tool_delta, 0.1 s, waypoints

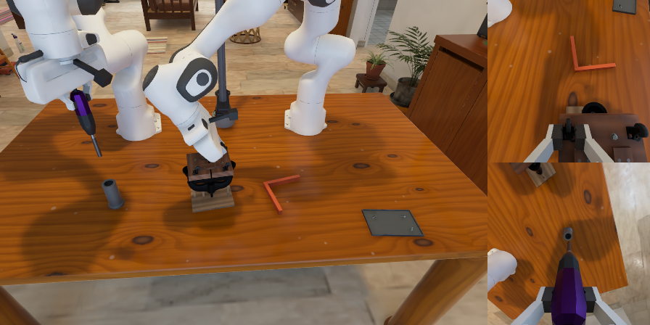R -382 312 613, 0 100 -1, -33 -1 -94, 32. L -61 502 693, 57 81 12, 20 0 -98, 14. Camera 669, 1 63 78, 100 -1 0

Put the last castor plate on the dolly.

R500500499500500499491 L500500499501499501500
